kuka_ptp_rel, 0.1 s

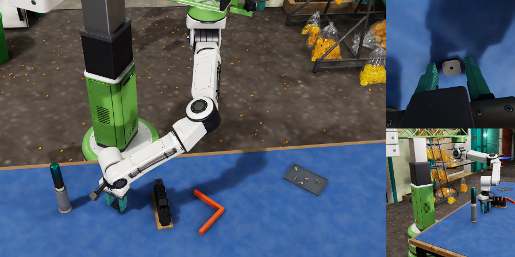R joints 65 82 111 69 -89 -68 141, 218 -540 14, 0 0 -100, 99 -11 0, 44. Torso joints 390. Base. Camera 751 -1339 1275, -23 69 -68, 93 36 5

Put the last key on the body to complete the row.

PTP_REL {A1 0.02, A2 -0.03, A3 0.00, A4 -0.08, A5 0.00, A6 0.00, A7 0.04}
GRIP(17.8)
